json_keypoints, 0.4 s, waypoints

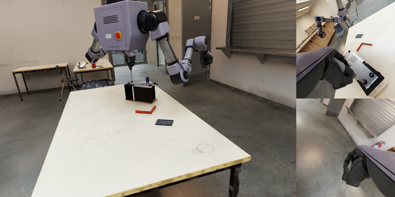R 482 -329 312, 0 0 -100, 100 0 0, 0, tips 15 41 108, 21 50 109, 5 44 69, -12 41 61, -27 38 56. L 389 336 320, 2 -4 -100, 11 99 -3, 25, tips 15 -21 124, 22 -61 125, 5 -60 125, -12 -43 56, -28 -40 50. Base. Camera -874 -878 591, 73 60 -33, 61 -79 -7
{"right": {"points": [481.1, -328.7, 431.8, 471.6, -328.5, 311.8, 491.6, -328.6, 311.9], "thumb": [15.3, 41.3, 107.7], "index": [21.2, 50.3, 108.6], "middle": [5.0, 43.9, 69.3], "ring": [-11.5, 41.1, 60.8], "little": [-27.3, 38.4, 55.6]}, "left": {"points": [386.1, 340.8, 439.4, 391.0, 358.6, 318.8, 386.0, 314.3, 320.2], "thumb": [14.8, -20.8, 124.1], "index": [21.7, -61.2, 124.9], "middle": [5.0, -59.7, 124.8], "ring": [-11.8, -42.6, 55.6], "little": [-27.7, -40.1, 50.5]}, "base": [0.0, 0.0, 0.000]}

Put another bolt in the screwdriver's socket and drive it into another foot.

{"right": {"points": [481.4, -329.0, 431.8, 472.0, -328.7, 311.8, 492.0, -328.8, 311.9], "thumb": [15.9, 41.4, 107.8], "index": [21.2, 49.2, 106.8], "middle": [5.0, 43.9, 69.4], "ring": [-11.6, 40.9, 60.0], "little": [-27.3, 38.4, 55.7]}, "left": {"points": [387.6, 340.0, 437.8, 391.7, 350.5, 317.4, 388.3, 320.9, 318.4], "thumb": [18.9, -61.9, 108.1], "index": [19.7, -41.3, 116.1], "middle": [5.0, -40.6, 113.7], "ring": [-11.6, -42.1, 55.6], "little": [-27.2, -38.7, 51.6]}, "base": [0.2, 0.0, 0.000]}
